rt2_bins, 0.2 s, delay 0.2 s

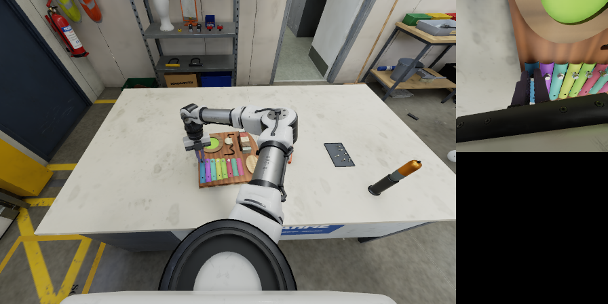R 704 124 45, -29 -10 -95, 29 -96 1, 8. Base. Head 0 52. Camera 245 0 685, 62 0 -79, 0 -100 0

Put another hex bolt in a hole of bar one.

0 128 128 128 128 128 128 224 128 128 128 128 128
